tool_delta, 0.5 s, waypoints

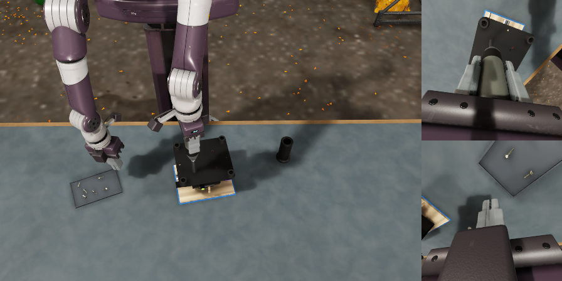R -298 1033 670, 19 98 -1, -95 19 26, 2. L -56 844 616, 2 100 1, -32 -1 95, 36. Base. Camera 1101, 0 81 59, 100 1 0

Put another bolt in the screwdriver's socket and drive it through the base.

R469462478530484567498 L500500503500501500490 B500500500
